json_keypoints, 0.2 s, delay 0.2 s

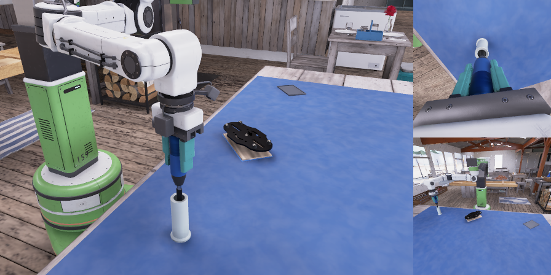R 727 -415 206, -1 1 -100, 97 -24 -1, 34. Base. Camera 1021 -912 557, -37 81 -46, 91 42 0
{"arm": {"points": [727.8, -415.7, 325.5, 700.8, -408.4, 205.8, 753.1, -421.6, 205.3]}, "base": [0.0, 0.0, 0.000]}

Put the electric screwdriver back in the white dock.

{"arm": {"points": [727.6, -414.7, 283.4, 717.6, -412.4, 163.4, 737.0, -417.3, 163.4]}}
